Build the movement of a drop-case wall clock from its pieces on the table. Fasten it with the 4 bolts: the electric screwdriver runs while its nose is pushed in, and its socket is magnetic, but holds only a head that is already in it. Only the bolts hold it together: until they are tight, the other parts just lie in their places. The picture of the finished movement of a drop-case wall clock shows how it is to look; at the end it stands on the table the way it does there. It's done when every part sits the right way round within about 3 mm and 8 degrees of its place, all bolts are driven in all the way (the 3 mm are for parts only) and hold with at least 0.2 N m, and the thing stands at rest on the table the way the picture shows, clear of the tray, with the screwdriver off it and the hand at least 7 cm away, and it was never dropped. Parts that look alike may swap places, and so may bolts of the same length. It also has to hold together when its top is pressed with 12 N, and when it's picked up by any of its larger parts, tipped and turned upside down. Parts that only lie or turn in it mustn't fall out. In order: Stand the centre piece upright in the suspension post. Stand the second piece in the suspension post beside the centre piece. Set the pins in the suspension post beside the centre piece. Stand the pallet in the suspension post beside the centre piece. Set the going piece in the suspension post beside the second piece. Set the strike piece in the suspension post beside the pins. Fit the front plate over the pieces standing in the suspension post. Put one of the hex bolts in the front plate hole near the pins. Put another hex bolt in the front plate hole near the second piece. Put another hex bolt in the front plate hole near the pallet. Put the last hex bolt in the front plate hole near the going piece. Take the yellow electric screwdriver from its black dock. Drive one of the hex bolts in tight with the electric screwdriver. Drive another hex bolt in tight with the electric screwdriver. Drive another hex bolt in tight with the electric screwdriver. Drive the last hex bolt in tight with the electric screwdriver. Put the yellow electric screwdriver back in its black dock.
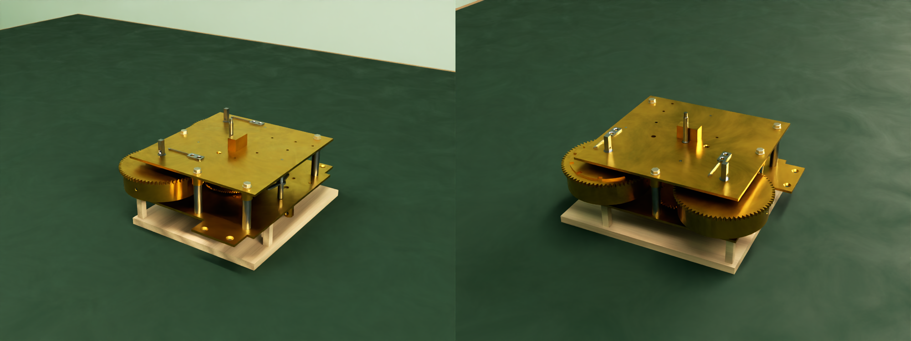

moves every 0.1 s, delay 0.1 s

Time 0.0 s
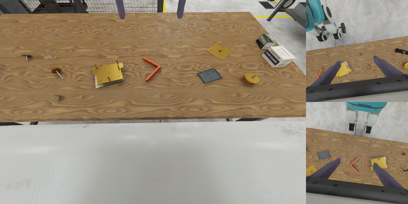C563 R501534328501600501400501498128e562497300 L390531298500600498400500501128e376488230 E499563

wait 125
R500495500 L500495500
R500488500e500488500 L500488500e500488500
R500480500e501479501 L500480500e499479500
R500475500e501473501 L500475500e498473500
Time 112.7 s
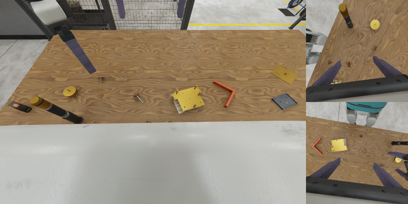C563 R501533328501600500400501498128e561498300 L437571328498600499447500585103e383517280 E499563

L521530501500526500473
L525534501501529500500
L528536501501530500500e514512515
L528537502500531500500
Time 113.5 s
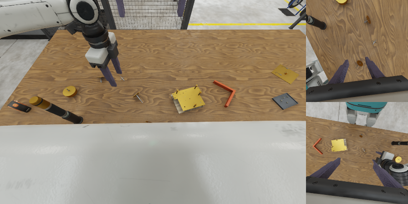C563 R501533328501600500400501498128e561497300 L459601331498600500532501595065e397529293 E499563

L526536502501529500500
L522533502500525499500
L516530502500521499500
L512526501501515500500
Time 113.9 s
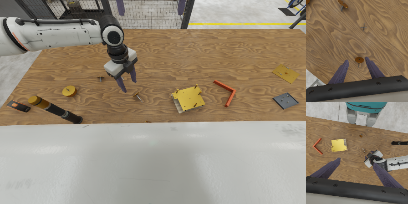C563 R501532328501600500400501498128e561497300 L470615332498600501567500574065e406535298 E499563

L509520501501510500500
L505513500500506500500
L502507500
L500503500
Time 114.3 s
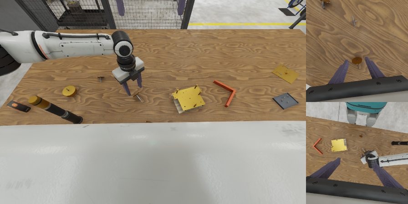C563 R501532328501600500400501498128e561497300 L473623332498600502577501564065e409539299 E499563

hold
hold
hold
hold
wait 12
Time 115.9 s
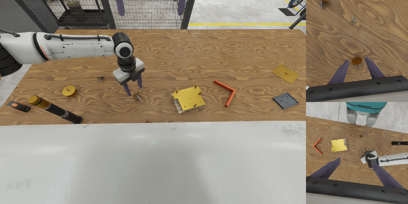C563 R501532328501600500400501498128e561497300 L473624332498600502577500564065e409539299 E499563

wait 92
L500498500
L499496499
L499496499
hold
L500499500
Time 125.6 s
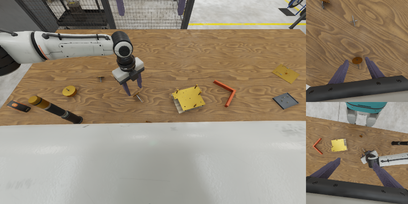C563 R501532328501600500400501498128e561497300 L473622332498600502577500564065e408538299 E499563

hold
L500501500
L500503499
hold
hold
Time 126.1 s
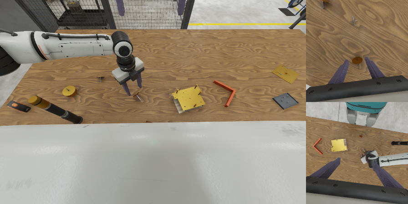C563 R501532328501600500400501498128e561497300 L473623332498600502577500564065e408539299 E499563

hold
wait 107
L501502500
L501505500
L501509499
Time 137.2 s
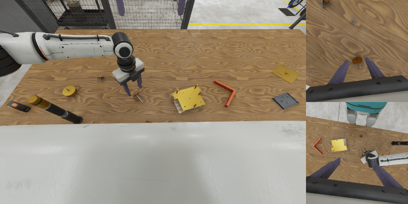C563 R501532328501600500400501498128e561497300 L473624332498600502577500564065e408539299 E499563

L501514498
L502516499
L502515499
L501511500
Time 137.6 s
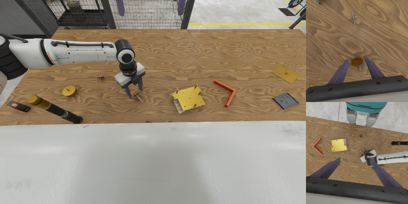C563 R501532328501600500400501498128e561497300 L474630331498600502577500564065e410543299 E499563

L499506500
L499503500
hold
hold
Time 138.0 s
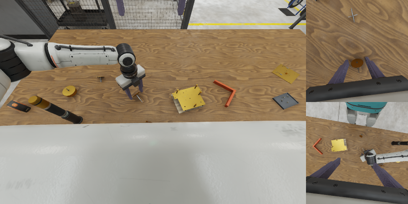C563 R501532328501600500400501498128e561497300 L474632331498600502577500564065e410544299 E499563

L500500500500500499460
L500500500500500499460
L500500500500500500460
L501500500500500500460
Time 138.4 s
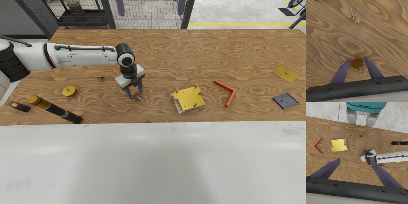C563 R501532328501600500400501498128e561497300 L474632331499600502577500564047e409544299 E499563

L501500500500500500490
L500500500500499500490
L500500500500499500490
hold
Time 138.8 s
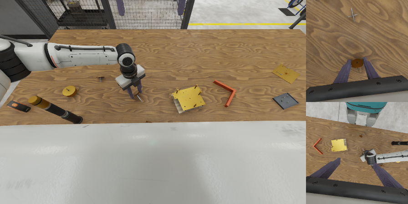C563 R501532328501600500400501498128e561497300 L474632331499600502576500564047e409544299 E499563

hold
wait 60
R501503500500501501500 L500498500
R503507499500503503460e514501500 L500495500
R507512499500506506460e527502499 L501491500
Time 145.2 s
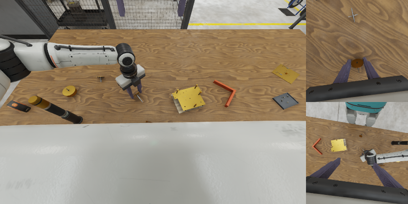C563 R502534328499600501400499500128e564497300 L474631331499600502576500564047e409543299 E499563

R511517499500509509460e538505498 L503488499500498498500
R515525498499513513500 L507484499500495495500
R517531497499516516460 L512481498499492492500
R519535497498518518460 L518480497498488489500
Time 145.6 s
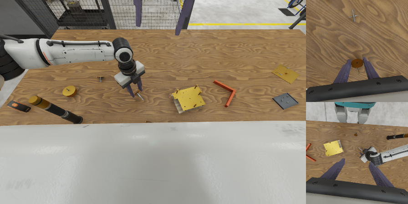C563 R508545326481598503404480519076e584504299 L477625331506600502571495570047e407542298 E499563

R519536497496518519469 L524479496497485485500
R520537497495518520500 L528479497496482482500e486502492
R520538498494518520500 L531480497494479480500
R520539497492517520500 L532480496492479479500
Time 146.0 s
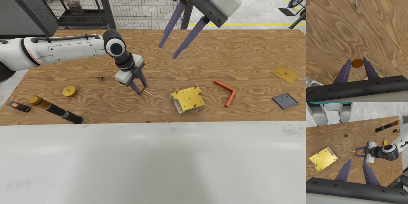C563 R516563324453588506423456546045e610523289 L488617329531595501547484587047e401543295 E499563

R520539497491517520500 L532481496491480478500
R520537497491516520500 L531480497490481479500
R520535497491514519500 L529480496490483480500
R517531498491512517500 L524482497490486483500e492510493
